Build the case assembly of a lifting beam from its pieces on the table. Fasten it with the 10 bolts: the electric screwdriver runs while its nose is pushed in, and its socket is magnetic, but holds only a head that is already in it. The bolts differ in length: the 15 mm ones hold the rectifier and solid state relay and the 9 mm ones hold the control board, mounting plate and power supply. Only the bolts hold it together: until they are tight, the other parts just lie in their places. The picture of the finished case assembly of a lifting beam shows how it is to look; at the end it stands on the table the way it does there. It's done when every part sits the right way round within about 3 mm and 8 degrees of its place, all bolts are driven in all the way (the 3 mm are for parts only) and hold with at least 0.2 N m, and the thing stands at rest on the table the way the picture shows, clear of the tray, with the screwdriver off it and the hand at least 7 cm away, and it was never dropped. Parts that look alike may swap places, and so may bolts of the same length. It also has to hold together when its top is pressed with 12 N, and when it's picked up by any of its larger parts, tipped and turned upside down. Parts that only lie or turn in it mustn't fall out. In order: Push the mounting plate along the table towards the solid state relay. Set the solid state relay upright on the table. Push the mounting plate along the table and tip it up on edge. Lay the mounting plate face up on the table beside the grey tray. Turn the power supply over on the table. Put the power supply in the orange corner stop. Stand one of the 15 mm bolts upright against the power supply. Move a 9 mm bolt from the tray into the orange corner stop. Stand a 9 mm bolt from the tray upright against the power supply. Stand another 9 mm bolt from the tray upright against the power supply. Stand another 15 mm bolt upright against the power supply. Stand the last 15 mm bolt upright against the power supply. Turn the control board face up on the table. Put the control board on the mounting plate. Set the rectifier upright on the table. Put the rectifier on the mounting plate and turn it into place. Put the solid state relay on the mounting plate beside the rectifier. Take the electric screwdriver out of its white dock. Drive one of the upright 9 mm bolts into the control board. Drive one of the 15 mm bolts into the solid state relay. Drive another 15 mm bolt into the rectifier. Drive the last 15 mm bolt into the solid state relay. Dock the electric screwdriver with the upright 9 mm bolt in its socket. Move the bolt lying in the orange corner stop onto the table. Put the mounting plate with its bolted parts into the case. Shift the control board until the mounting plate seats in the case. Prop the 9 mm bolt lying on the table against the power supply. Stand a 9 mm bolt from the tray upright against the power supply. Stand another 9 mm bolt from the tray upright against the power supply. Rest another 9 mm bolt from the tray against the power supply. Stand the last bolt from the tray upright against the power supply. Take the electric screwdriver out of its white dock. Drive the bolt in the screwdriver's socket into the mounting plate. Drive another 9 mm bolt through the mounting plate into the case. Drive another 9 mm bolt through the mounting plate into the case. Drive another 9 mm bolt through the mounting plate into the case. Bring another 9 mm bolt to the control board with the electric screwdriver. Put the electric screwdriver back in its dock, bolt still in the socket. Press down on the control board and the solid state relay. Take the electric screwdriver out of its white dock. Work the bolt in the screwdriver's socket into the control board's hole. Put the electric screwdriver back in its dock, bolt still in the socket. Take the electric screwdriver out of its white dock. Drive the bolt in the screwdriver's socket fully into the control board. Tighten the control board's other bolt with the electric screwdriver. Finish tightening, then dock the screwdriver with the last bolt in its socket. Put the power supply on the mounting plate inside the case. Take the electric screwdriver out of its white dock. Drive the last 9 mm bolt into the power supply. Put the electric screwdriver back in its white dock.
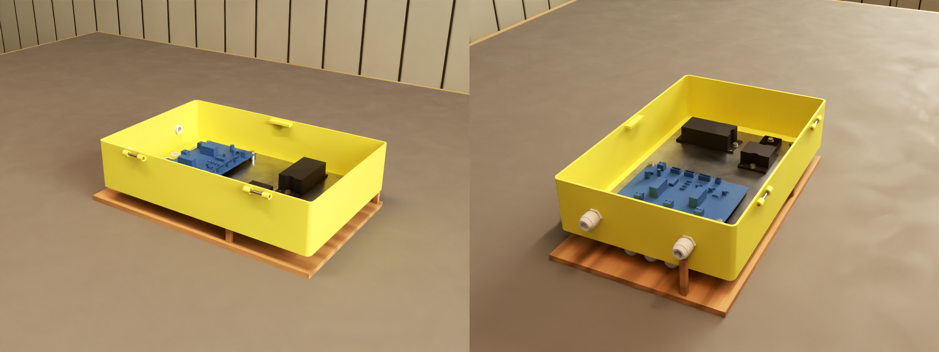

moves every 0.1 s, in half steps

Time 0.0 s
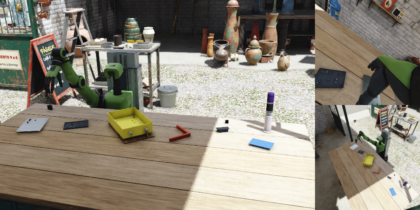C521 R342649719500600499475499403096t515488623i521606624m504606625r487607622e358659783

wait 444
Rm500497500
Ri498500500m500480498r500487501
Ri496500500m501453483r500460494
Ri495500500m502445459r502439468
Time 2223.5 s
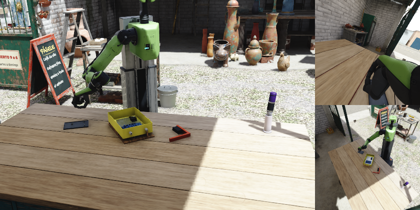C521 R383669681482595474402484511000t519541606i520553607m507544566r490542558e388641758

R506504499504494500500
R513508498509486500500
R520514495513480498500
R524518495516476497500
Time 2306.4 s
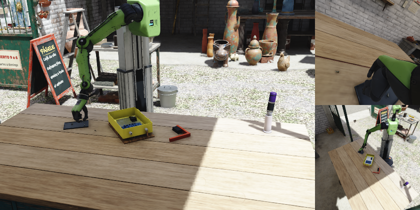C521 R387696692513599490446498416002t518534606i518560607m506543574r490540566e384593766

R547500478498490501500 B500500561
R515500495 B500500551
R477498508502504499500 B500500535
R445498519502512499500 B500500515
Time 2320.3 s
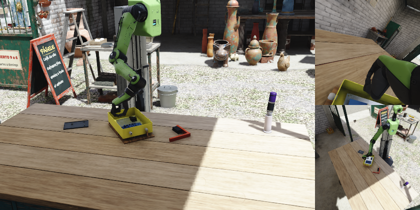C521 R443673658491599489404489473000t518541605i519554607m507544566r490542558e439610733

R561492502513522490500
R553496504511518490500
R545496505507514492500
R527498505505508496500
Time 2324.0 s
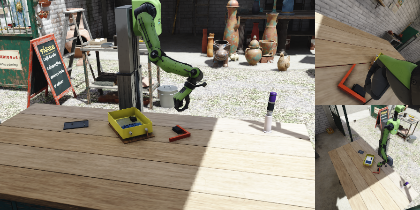C521 R530672669499600500413499451000t518541605i519554607m507544566r490542558e498607730

R501524502e500526500
R501540502e500542500
R502552499e500554500
R500560500e500562500
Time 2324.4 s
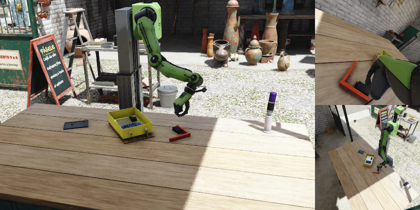C521 R530681669499600500413499451000t518541605i519554607m507544566r490542558e498615730

R502564499e499570498
R500566500e499576498
R502562499e498578496
R502554499e497576495
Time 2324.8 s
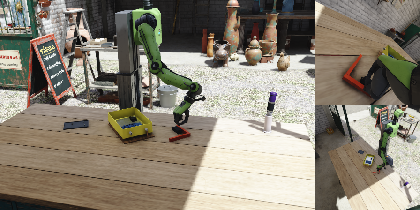C521 R530694669501600500413500450000t518541605i519554607m507544566r490542558e498625731

R504542498e497568493
R502526499e497554493
R501510497e497536493
hold
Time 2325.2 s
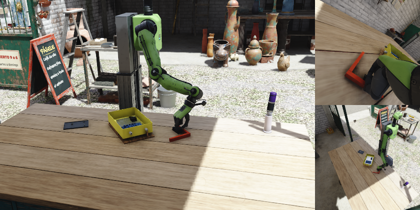C521 R530699669499600500413499451000t518541605i519554607m507544566r490542558e498634730

hold
hold
hold
hold
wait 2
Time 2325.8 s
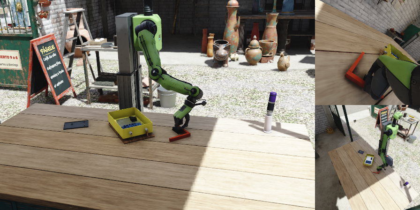C521 R530699669499600500413499451000t518541605i519554607m507544566r490542558e498635730

hold
hold
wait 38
R500492500
R500484500499500503500
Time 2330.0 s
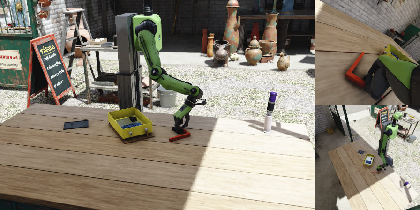C521 R530698669499600500413499451000t518541605i519554607m507544566r490542558e498635730

R500470500
R500456500497500504500
R500438500498500505500
R498426501499500507500
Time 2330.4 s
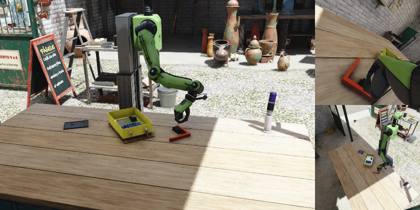C521 R530688668496600498413495451000t518541605i519554607m507544566r490542558e496634728

R500424500494496505500t501501500
R498430501487488502500
R498444501481484498500
R498456501480484496500t500502499
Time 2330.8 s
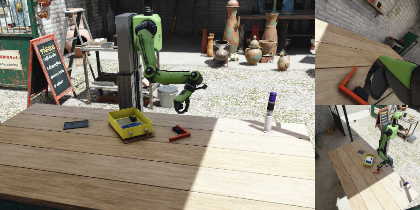C521 R530675668496599488418490444000t518541605i519553607m507544566r490542558e489632726

R499466503483486497500
R500470500488488497500
R502480499492492497500i500498499
hold
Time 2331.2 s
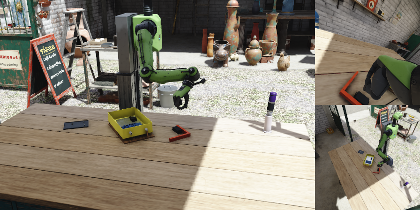C521 R530669668499598479422487439000t518541605i519553607m507544566r490542558e483632724

hold
R500500500500500500500
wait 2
R498500501 B500500497
R492502497498502501500 B500500489
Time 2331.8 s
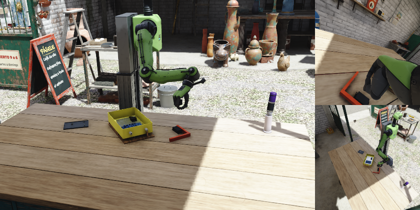C521 R530669668499598479422487439000t518541605i519553607m507544566r490542558e482632724

R481502492497506504500 B500500477
R466504485496510506500 B500500465
R458506482496512506500 B500500455
R457506483496512506500 B500500445
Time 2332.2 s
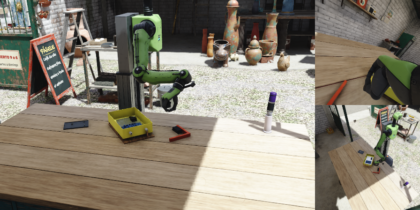C521 R508670661492597477414482452000t518541605i519553607m507544566r490542558e470631723

R459506484497510508500 B500500437
R461506488497510508500 B500500430
R465506492496510506500 B500500425
R471504496498508505500 B500500420
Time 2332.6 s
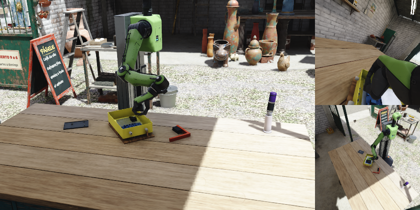C521 R465672655482596479405477477000t518541605i519553607m507544566r490542558e446629725

R477502498500506504500 B500500417
R482500500500504504500 B500500417
R489500501 B500500418
B500500420
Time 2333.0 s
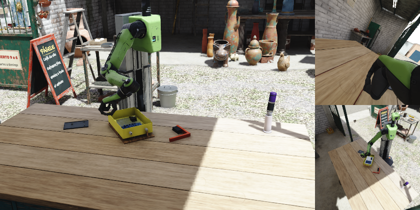C521 R425672660475596484403475500000t518541605i519553607m507544566r490542558e420629733

R504498500 B500500424
R513498500499498498500 B500500431
R522496496498494496500 B500500438
R528494493498492496500 B500500447
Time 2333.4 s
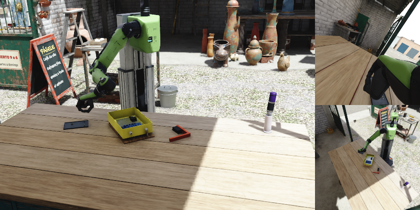C521 R388672675473596490405476521000t518541605i519553607m507544566r490542558e401629746

R533492491497492495500 B500500456
R539494488499490494500 B500500467
R541494485498488492500 B500500478
R545494483498488492500 B500500489
